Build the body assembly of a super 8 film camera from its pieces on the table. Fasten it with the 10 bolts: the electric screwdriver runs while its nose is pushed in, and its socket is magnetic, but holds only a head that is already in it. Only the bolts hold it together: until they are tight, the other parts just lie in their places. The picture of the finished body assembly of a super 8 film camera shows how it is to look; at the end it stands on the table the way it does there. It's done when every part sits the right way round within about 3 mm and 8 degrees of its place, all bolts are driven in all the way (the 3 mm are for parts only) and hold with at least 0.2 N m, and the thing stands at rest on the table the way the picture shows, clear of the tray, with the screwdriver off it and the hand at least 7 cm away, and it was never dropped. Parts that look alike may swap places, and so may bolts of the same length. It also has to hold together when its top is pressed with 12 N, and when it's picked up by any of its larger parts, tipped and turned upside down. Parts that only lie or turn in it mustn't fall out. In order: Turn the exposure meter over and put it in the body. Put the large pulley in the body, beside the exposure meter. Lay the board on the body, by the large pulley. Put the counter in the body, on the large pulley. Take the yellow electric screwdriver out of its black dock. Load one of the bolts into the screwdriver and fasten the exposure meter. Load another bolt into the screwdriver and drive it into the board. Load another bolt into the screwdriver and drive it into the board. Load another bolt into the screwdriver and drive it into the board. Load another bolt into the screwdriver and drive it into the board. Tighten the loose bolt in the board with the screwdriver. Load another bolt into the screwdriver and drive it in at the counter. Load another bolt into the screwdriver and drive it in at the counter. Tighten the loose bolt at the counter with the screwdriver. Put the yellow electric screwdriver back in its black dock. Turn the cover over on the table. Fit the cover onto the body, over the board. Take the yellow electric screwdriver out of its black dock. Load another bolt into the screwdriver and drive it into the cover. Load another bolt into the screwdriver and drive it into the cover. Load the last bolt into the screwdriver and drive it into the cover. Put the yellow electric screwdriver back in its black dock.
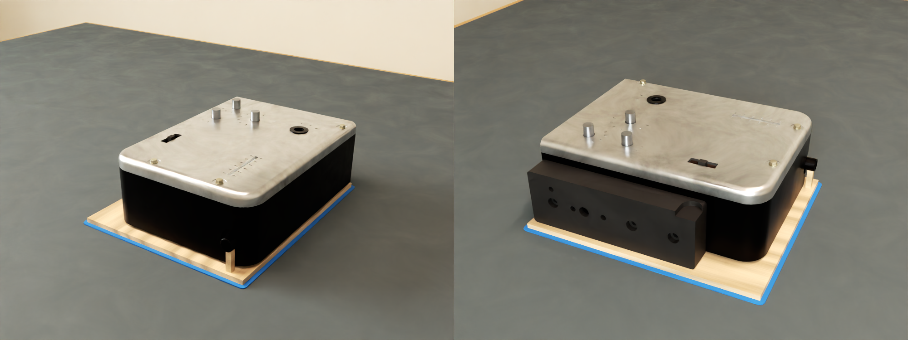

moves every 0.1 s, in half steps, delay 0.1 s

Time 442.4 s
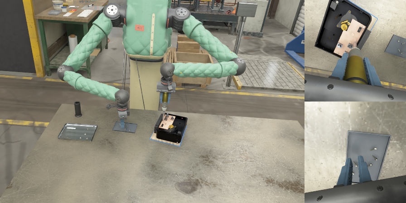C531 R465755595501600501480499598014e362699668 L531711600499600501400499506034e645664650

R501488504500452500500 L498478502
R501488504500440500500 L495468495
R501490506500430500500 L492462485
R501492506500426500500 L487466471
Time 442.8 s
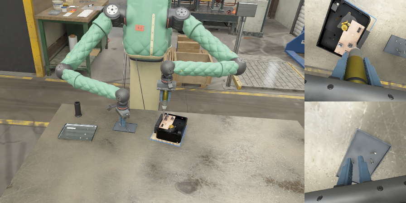C531 R465753596500600501445499583014e360695665 L530707599499600501400499506034e645663649

R503494507500428498500 L483476459
R503494505500426498500 L482488448
R503496507500426500500 L482500448
R503496507500426500500 L486508461
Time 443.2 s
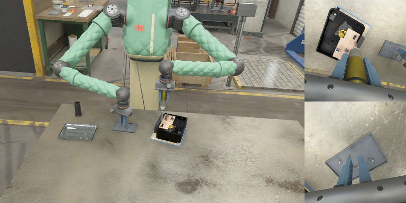C531 R466753596500600501409500542014e358689662 L527704590499600501400499506034e640662644

R503496507500426500500e500470476 L490510474
R503494507500428500500 L496510489
R505494505500428500500 L498508500
R505498507500426498500
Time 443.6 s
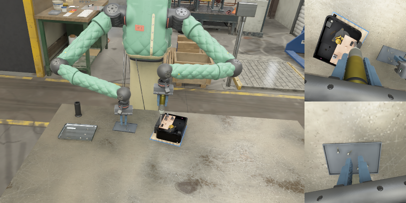C531 R467752597499600501401499489014e357682657 L525707584499600501400499506034e636663642

R505498505500426498500 L500498502
R503498507500426500500
R503498507500426500500
R503498507500426500500
